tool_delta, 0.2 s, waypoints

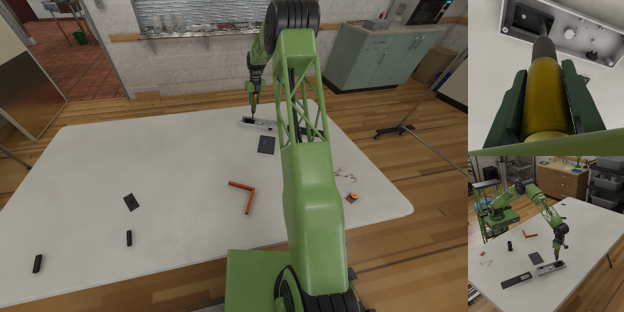R 125 587 958, 4 99 -12, 94 0 34, 35. Base. Head 2 48. Camera 747, 0 74 67, 100 0 0

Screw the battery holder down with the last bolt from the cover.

R500500504500500500466 B500500500
